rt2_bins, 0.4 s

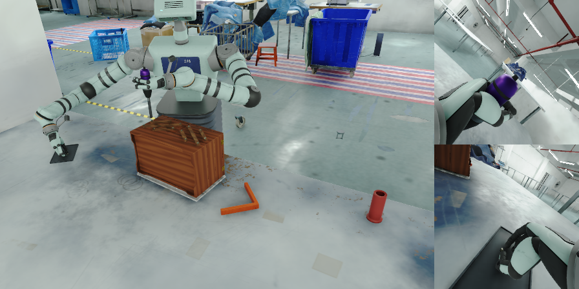R 502 -470 4, -10 33 -94, 95 32 1, 4, tips 15 28 90, 15 52 92, 5 36 62. L 550 -81 368, 1 -100 8, -100 -1 4, 0, tips 11 -38 97, 17 -26 97, 5 -37 69. Base. Camera 1683 390 750, -86 -13 -49, -13 99 -4

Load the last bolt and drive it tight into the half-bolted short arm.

0 127 128 122 128 128 128 245 128 128 128 128 128 128 128 128 128 128 128 128 128 128 128 255 128 128 128 128 128 128 128 128 128 128 128 128
